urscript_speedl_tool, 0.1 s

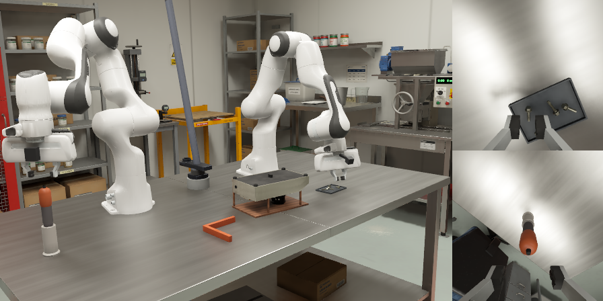R -534 290 1235, 0 100 0, 100 0 -7, 55. L 463 486 1818, 9 96 -27, -95 0 -30, 18. Camera 1297, -1 19 98, 100 3 0

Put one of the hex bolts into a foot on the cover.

speedl(in_tool([0.000, 0.000, 0.000, 0.00, 0.00, 0.00]), a=5) # right
rq_move(79) # right
speedl(in_tool([-0.006, 0.000, 0.019, 0.00, 0.00, 0.00]), a=5) # left
rq_move(196) # left
